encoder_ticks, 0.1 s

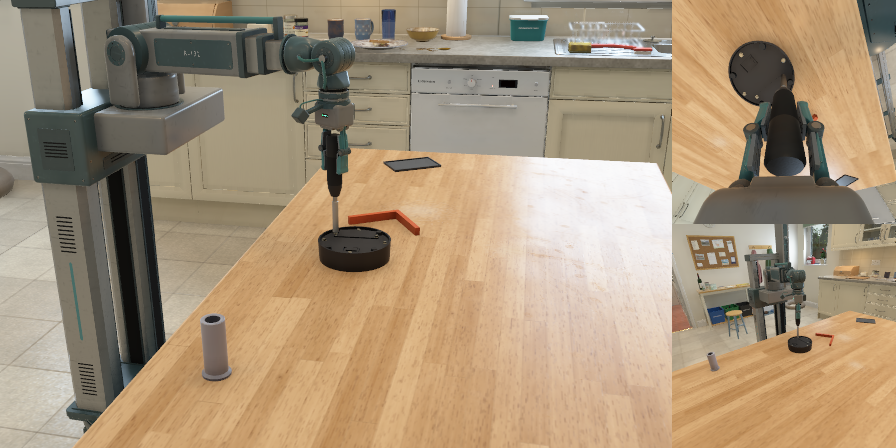R joints 15 91 25 25 -1 -91 106, 541 -135 201, 0 -1 -100, -86 51 -1, 33. Torso joints 685. Base. Camera 954 -1681 674, -24 90 -36, 97 25 -2
2219,3089,25,25,2040,1009,3251,33,685,0,0,2048

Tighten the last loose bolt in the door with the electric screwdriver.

2219,3085,24,24,2040,1012,3251,23,685,0,0,2048
